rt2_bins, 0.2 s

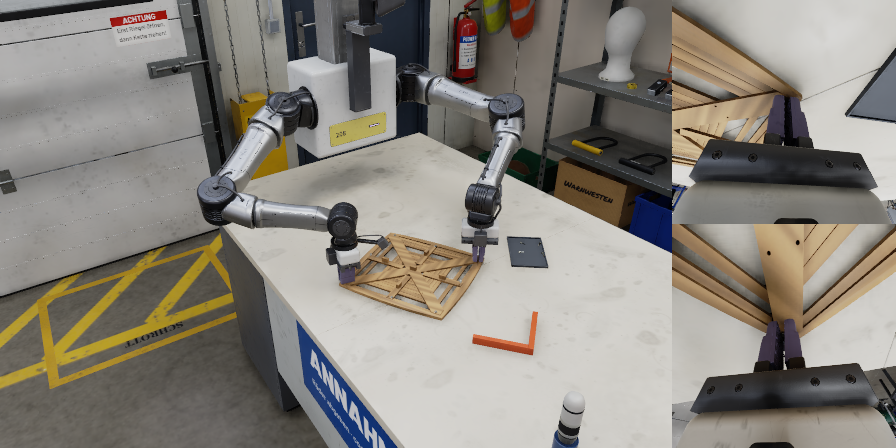R 466 -281 26, -1 0 -100, 98 -22 -1, 6. L 587 66 29, 0 0 -100, 64 77 0, 5. Base. Camera 1524 -852 896, -77 40 -51, 49 87 -6

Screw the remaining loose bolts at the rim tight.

0 128 128 128 128 128 133 208 128 129 129 128 128 128 209 128 128 128
